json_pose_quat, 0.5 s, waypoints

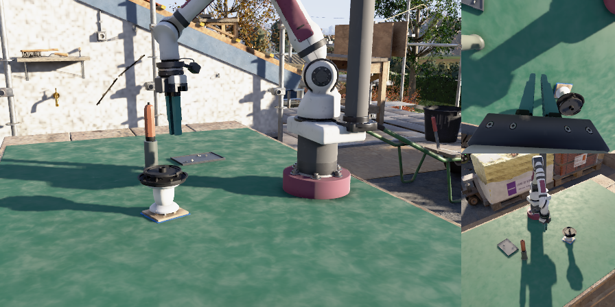R 331 -140 153, -3 6 -100, -37 93 7, 11. Camera 615 1044 391, -33 -91 -24, -94 34 -1
{"arm": {"position": [0.331, -0.140, 0.153], "rotation": [0.008, 0.187, -0.982, -0.034], "gripper": 0.011}}

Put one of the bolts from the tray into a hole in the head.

{"arm": {"position": [0.260, -0.310, 0.090], "rotation": [0.008, 0.076, -0.995, -0.060]}}
